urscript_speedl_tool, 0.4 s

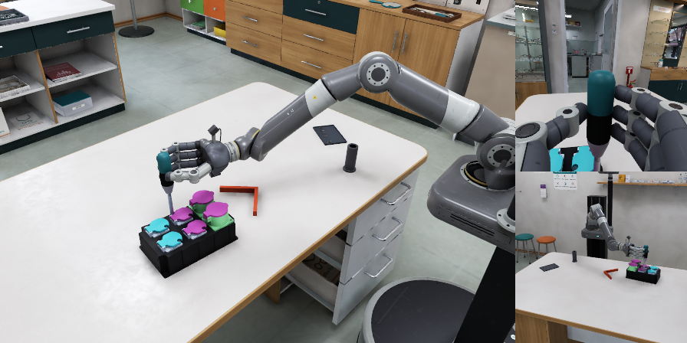R -236 678 979, -87 0 -50, -50 0 87, 30, tips 0 -29 175, 30 24 178, 0 24 178, -30 24 178. Base. Camera 915, 1 57 82, 100 -1 0

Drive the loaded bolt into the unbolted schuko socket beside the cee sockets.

speedl(in_tool([-0.002, 0.003, -0.006, 0.00, 0.00, 0.00]), a=5)
rq_move(230)
set_thumb([0.000, 0.000, 0.000])
set_index([0.000, 0.000, 0.000])
set_middle([0.000, 0.000, 0.000])
set_ring([0.000, 0.000, 0.000])
set_base([0.000, 0.000, 0.000])
